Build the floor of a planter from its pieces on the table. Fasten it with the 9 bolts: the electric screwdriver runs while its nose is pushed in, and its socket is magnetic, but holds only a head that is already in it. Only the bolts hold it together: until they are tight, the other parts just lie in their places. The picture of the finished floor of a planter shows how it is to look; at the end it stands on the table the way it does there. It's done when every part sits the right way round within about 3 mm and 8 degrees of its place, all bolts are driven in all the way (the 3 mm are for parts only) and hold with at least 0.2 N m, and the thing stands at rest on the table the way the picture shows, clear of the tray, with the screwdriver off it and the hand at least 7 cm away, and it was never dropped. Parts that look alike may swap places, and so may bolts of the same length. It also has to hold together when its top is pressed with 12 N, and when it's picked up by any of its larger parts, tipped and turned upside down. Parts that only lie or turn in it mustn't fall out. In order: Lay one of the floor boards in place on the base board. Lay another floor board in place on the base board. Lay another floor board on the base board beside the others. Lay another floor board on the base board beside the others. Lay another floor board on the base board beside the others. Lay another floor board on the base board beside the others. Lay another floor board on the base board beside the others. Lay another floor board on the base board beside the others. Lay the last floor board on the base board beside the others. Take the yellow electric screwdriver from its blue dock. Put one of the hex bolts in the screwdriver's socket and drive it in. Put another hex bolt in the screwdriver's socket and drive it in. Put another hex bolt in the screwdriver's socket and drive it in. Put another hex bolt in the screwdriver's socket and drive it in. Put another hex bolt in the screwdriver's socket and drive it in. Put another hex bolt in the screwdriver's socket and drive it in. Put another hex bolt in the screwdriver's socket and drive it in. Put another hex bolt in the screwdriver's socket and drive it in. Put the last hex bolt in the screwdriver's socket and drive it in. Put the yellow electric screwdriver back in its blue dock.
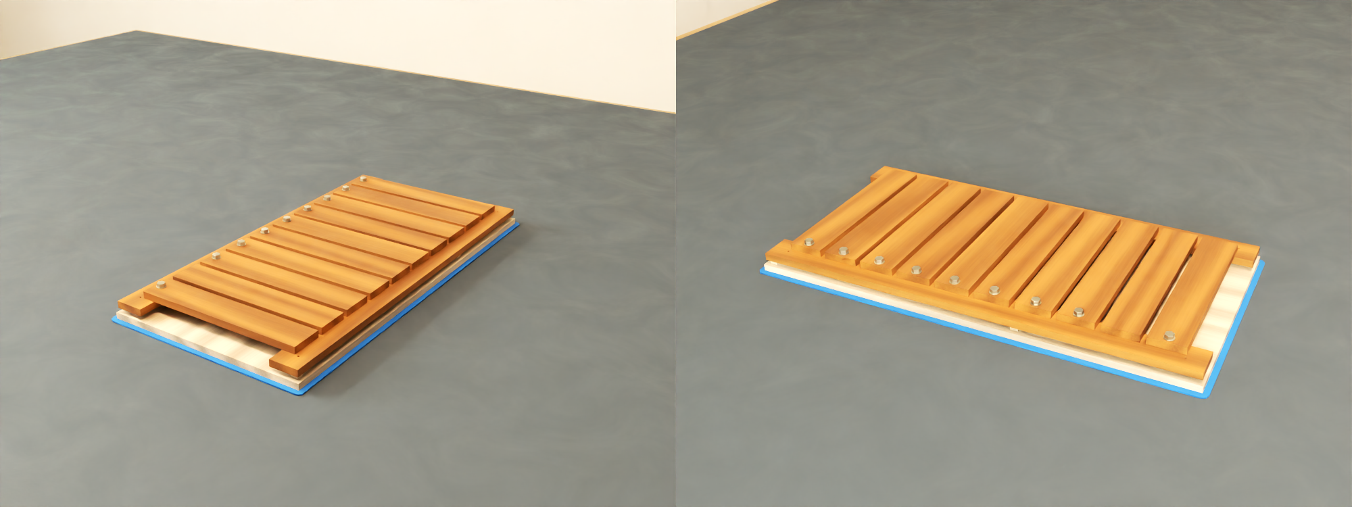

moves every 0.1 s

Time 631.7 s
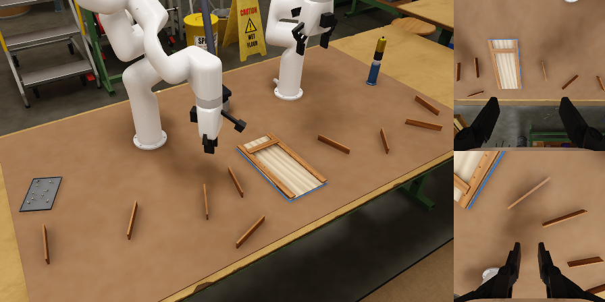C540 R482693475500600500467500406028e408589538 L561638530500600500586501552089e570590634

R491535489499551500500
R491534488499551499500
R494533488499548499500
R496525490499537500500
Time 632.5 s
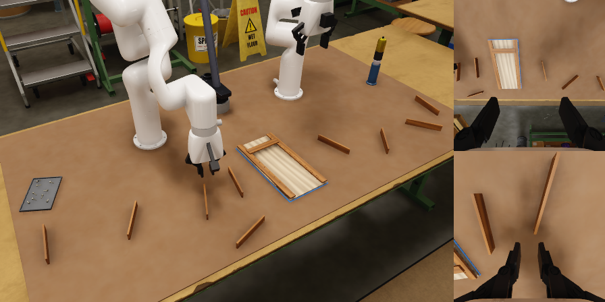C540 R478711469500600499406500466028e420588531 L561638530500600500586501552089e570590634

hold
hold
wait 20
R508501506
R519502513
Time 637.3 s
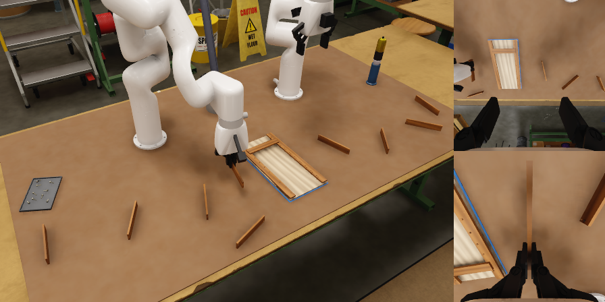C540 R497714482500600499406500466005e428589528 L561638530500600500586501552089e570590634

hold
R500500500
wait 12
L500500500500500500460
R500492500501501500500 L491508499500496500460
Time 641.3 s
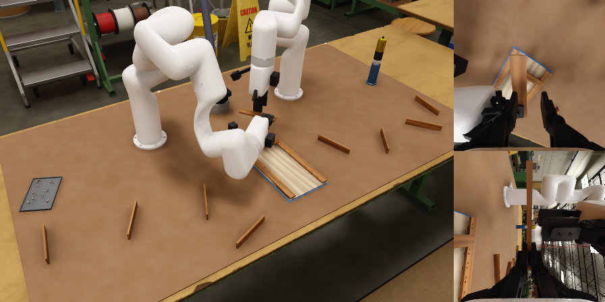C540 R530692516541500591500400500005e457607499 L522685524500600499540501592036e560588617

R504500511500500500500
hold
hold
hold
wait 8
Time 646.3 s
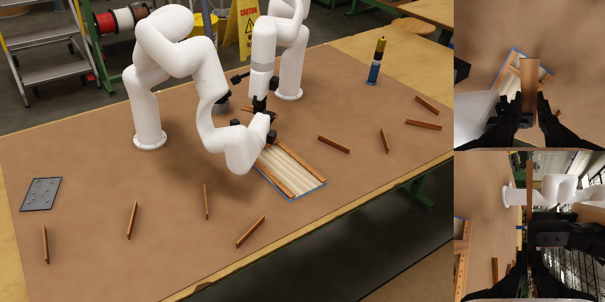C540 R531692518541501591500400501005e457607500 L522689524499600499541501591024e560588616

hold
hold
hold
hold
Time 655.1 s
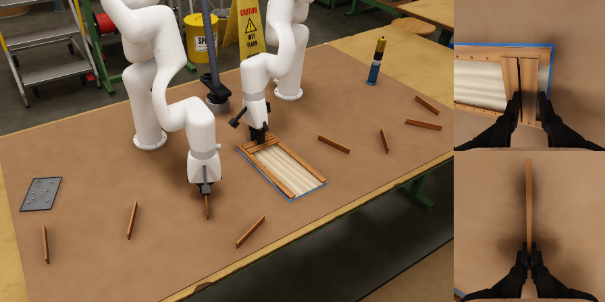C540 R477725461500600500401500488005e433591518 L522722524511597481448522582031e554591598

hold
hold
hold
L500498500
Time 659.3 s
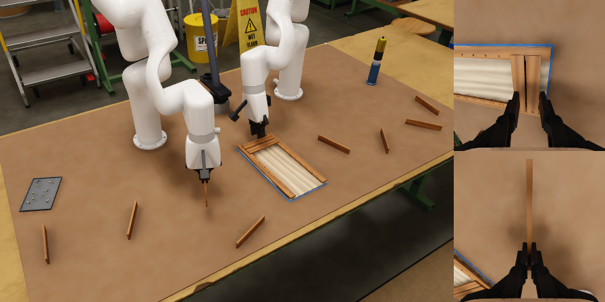C540 R477709460501600501400501491005e423589527 L522713524511598481450522583034e555590604

R520473509518522498500 L503461494506517499500
R527480513523528498500 L506458487508527499500
R529487514525530498500 L510462483511536499500
R530493515527532498500 L513464479511541500500
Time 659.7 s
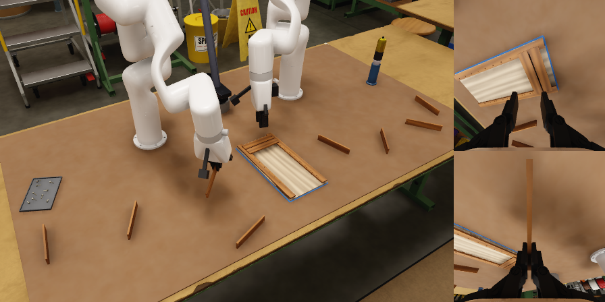C540 R488701466510595531405499532005e427589523 L525697518506599489490511599036e558589612

R531495515527532499500 L512467480511542501500
R530495515528530501500 L511472483509536502500
R530495515529528504500 L509478488507529502500
R529496514531526508500e529514475 L505486493504518501500
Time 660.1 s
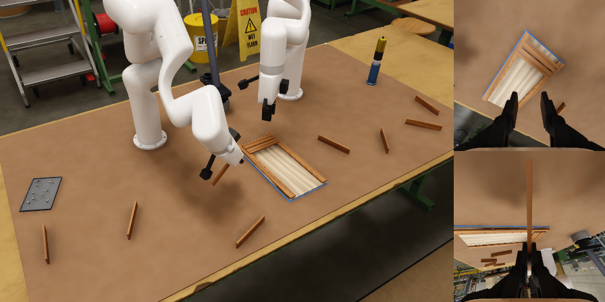C540 R500699472525578558427476564005e436592514 L529686512500600499538501593036e558589610

R529498514532525510500 L502494497502507500500
R529498514533522512500 L501500500501501500500
R529497513534520513500
R529497513535517515500
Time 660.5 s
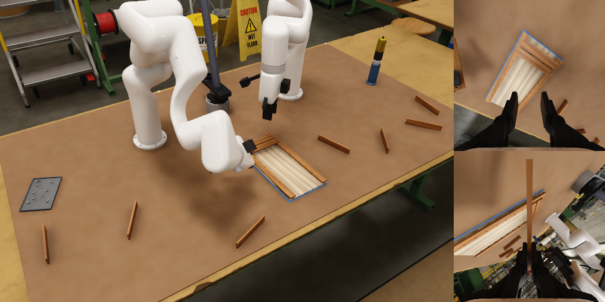C540 R511698478533555577453439564005e448600503 L529685512500600500540501591036e558589609

R529496513535515516500
R530496515536512518500
R529495515535509518500
R531495521533506517500
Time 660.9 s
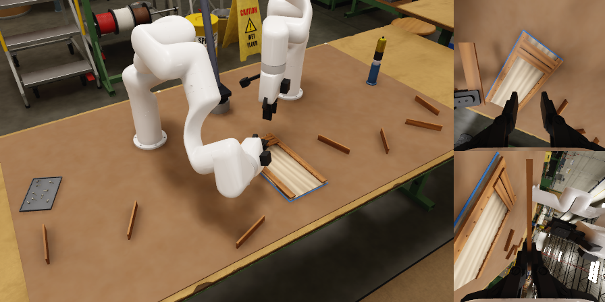C540 R523696483538523590483407531005e457611493 L529685512500600500540501592036e558589609

R533495529530505516500
R531494534520503510500
R525495535511502505500
R520495535
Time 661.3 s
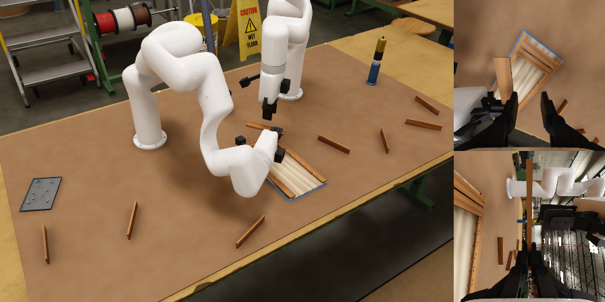C540 R536693498540500592500400501005e462616492 L529685512500600500540501592036e558589609

R515495532501501501500
R509497521
R503499509
R500500501
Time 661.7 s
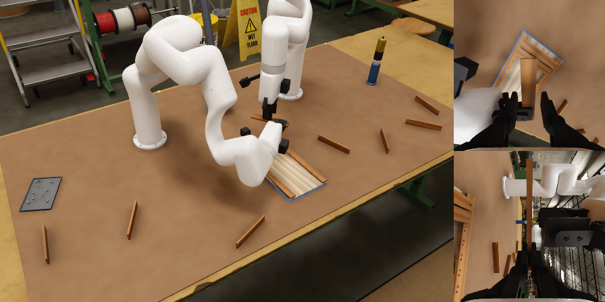C540 R539692506541500591500400500005e462613496 L529685512500600500540501592036e558589609

hold
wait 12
L500501499
L501505498
L503510497
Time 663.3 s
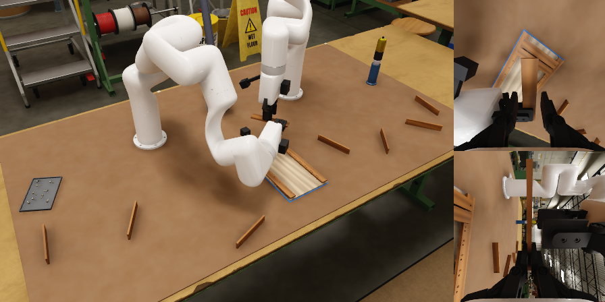C540 R539692506541500591500400500005e462613496 L530686512500600500540501592036e558589608

L503510498501501500500
L502506499
L500502499
hold
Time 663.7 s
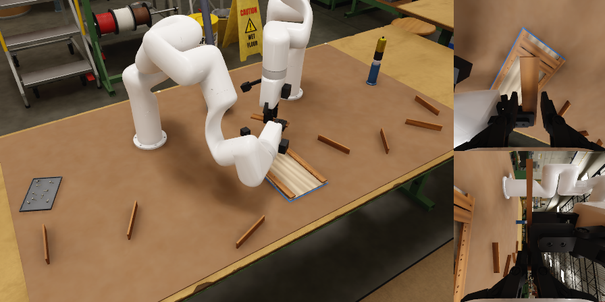C540 R539692506541500591500400500005e462613496 L530689511500600500541500591036e558589606

hold
L500500500499500500482
hold
L500500500500500500500
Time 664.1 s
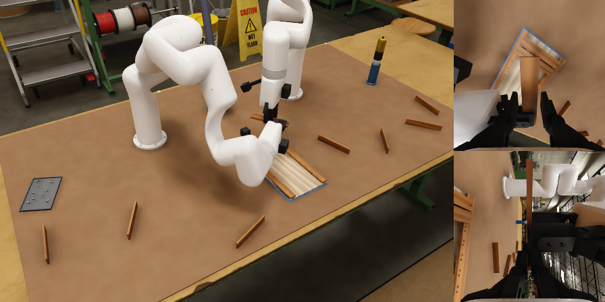C540 R539692506541500591500400500005e462613496 L530689511500600500541501591033e558589607

hold
hold
hold
hold
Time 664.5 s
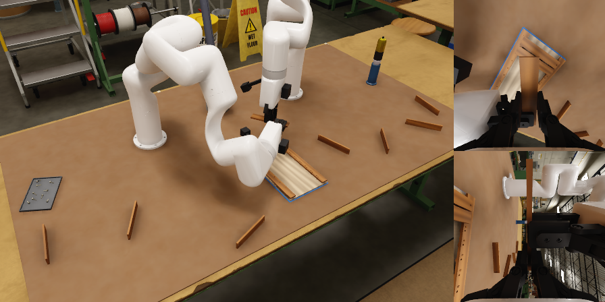C540 R539692506541500591500400500005e462613496 L530689511500600500541500591024e558589607

L500500500500500500493
L500500500500500500504
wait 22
R500500500500500500516
hold
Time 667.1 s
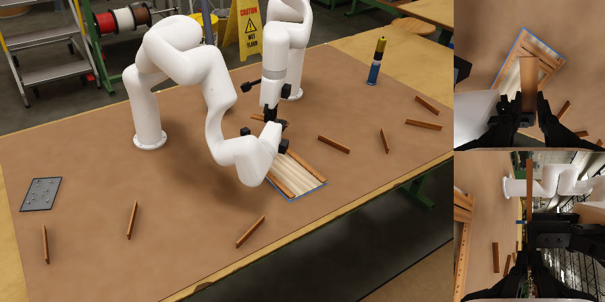C540 R539692506541500591500400500005e462613496 L530689511500600500541500591024e558589607

hold
hold
hold
hold
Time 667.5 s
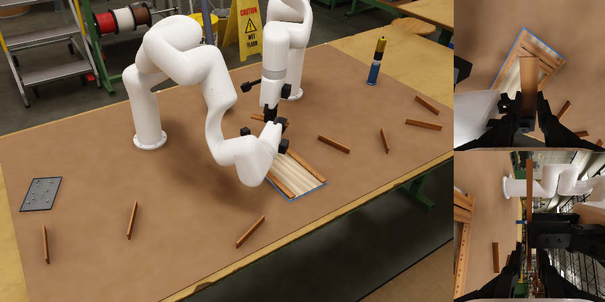C540 R539692506541500591500400500022e462613496 L530689511500600500541500591024e558589607

hold
R496500490
R490500477500500500506
R485502463498500499500
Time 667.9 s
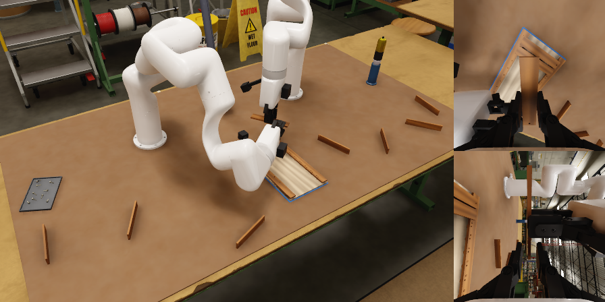C540 R537692499541501591500400501023e462614494 L530689511500600500541500591024e558589607

R482503461494499498500
R479506458485498496500 L500507500502492501500
R475509457474498493500 L499516501504481502500
R474512461466495491500e491482513 L500527501507470502500
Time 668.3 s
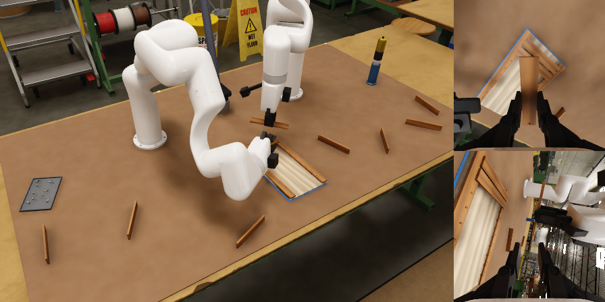C540 R527695482539522589492404527028e458614491 L530693511498600504523497597024e558590604

R474514466462492491500 L500532499508463502500
R476514470463489492500 L502536498510459501500
R476513467462487493500 L502537499510458501500
R477514466463485494500 L501535500509464500500e492510474
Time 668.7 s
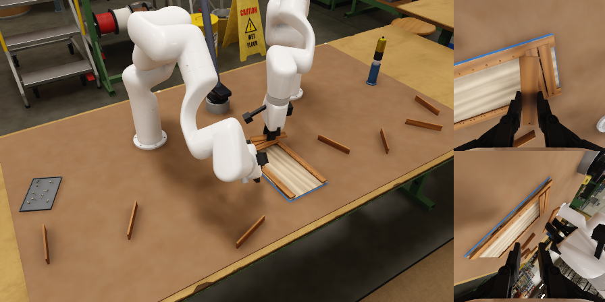C540 R517701468532561572473433569028e454606499 L531708511490598515467482593024e556593592

R477514469464483496500 L501531501507473499500
R475515468464480498500 L500526500505483499500
R474512466464478500500 L501521500
R474513467466477503500 L500512499500498500500
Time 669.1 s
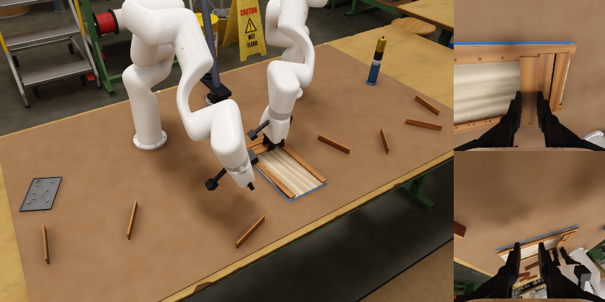C540 R507707453518590541448473581028e449599507 L531719511488597519448477582024e553597585

R476513469468477504500
R477513470470476507500 L500500500
R478510470471477509500
R486505478479483507500
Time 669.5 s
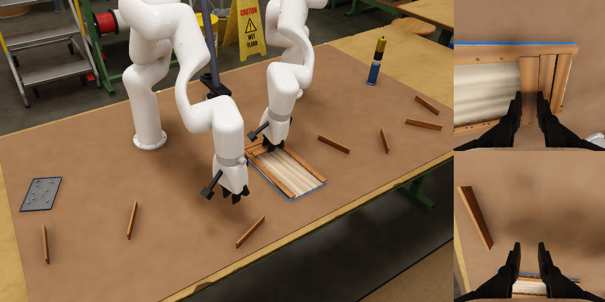C540 R497711440501600504425498566028e446596513 L531719511488597519448478582024e553597584

R495503492490492503500
hold
hold
R500500500
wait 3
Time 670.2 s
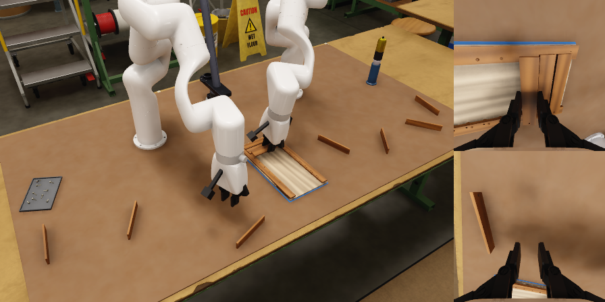C540 R497711439500600500422500563028e446595514 L531719511488597519448478582024e553597584

hold
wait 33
R508501496 L500503500
R519502491 L499506501
R532503486 L499507501
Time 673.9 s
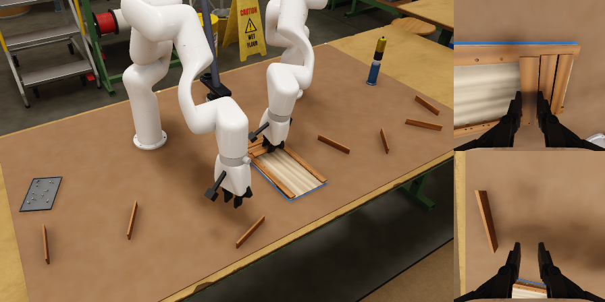C540 R501712437500600500422500563028e449597512 L531720511488597519448477582024e553598583

R538504481 L499505500
R540508481
R534513485 L500501501500501500515
R522519490 L500500500500501500507
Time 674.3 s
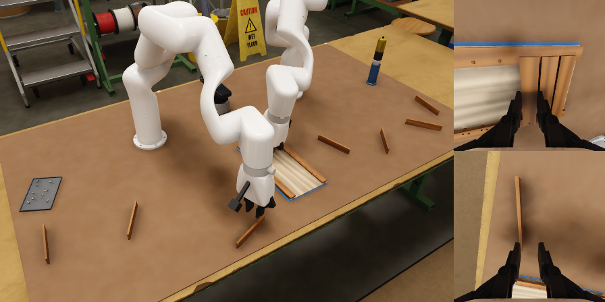C540 R515714431500600500422500563028e460606506 L531722511488597519448478582024e553598583

R510523496500500500490
R502524498
R499519499
R500510500
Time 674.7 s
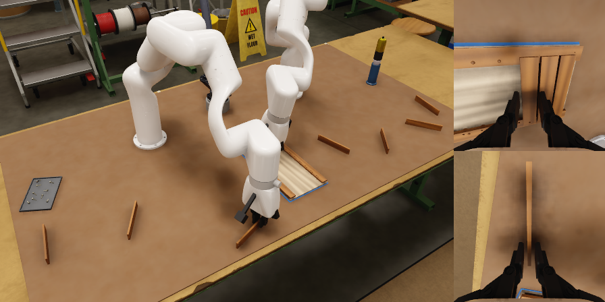C540 R519723429499600500422499563017e464611503 L531722511488597519448478583031e553598583

R499504500
hold
R500500500500500500482
hold
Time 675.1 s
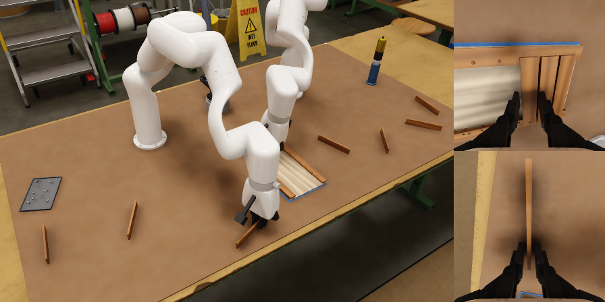C540 R518725429500600500422500563018e465611503 L531722511488597519448478583031e553598583

R500500500
hold
hold
hold
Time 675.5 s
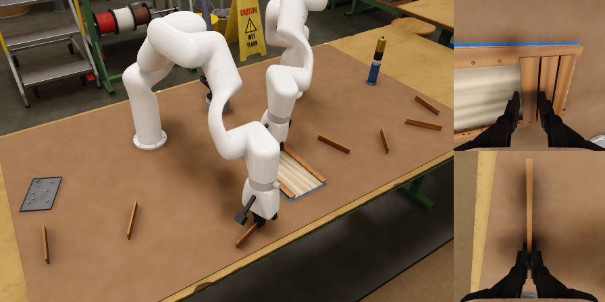C540 R518725429500600500422500563005e465611503 L531722511488597519448478583031e553598583

hold
hold
hold
L500495501
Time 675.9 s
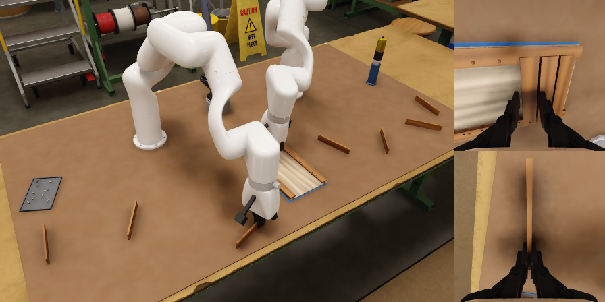C540 R518725429500600500422500563004e465611503 L531722511488597519448478583031e553598583

L501488501
L501488500
hold
R500492500
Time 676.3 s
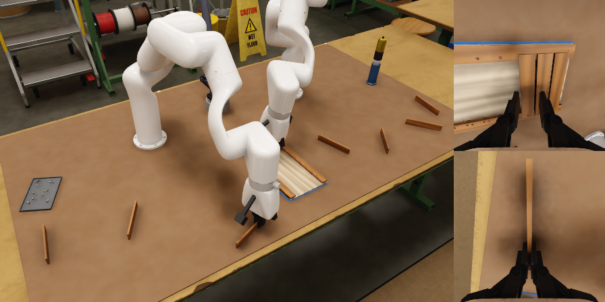C540 R518725429499600500422500563004e465611503 L531718511488597519448478583031e554597585

R500482500
R501473498
R499474499
R500481500
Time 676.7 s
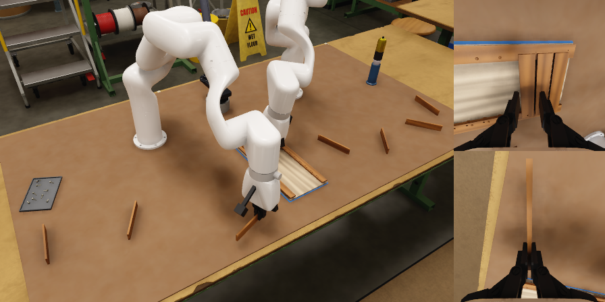C540 R518715429500600500422500563004e462608505 L531718511488597519448478583031e554597585

R500490499500500500500
hold
hold
hold
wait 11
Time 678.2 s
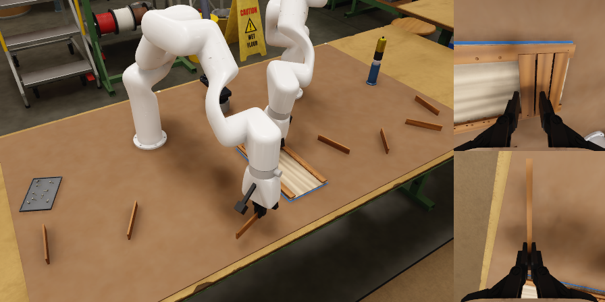C540 R518714429500600500422500563004e461607505 L531718511488597519448478583031e554597585

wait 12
R500495501 L499493500500499500500
R500483502500501499500 L499481499500498500500
R500473507502507495500 L500467497499491498505
R499472517508518489500 L504457496499476494500
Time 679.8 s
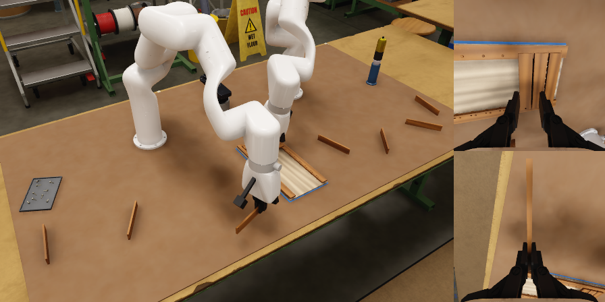C540 R518708430503600500425502566004e458604507 L531711511488598518444478580031e555595589

R498479528512527484500 L505455495498463491500
R499486532513531480500 L504462493498455490500
R500491534514532479500 L502469493497451490500
R499495532516532480500 L503472491496451491500
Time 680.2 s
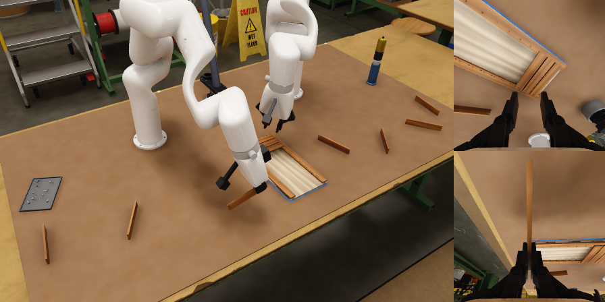C540 R518701442531594511460502592004e445595513 L533694508493599508406491532036e557591599

R500496532518530481500 L502474492496454493500
R498498531521529482500 L504478494496460494500
R498498533525528482500 L503482495496470496500
R498497532527525482500 L501491498498485498500
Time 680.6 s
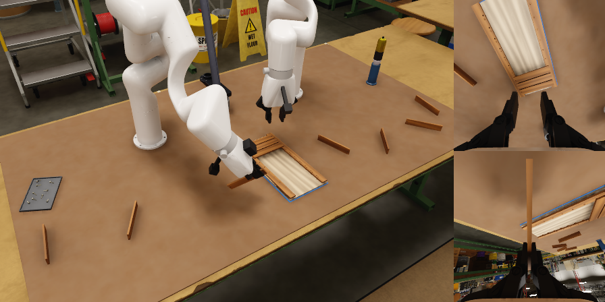C540 R517700456560578518499478598004e436592518 L534685506499600500403499476036e558590604

R498497533530523483500 L501498499
R498496533532521483500 L500501500
R499495533533519484500
R499495532534516484500
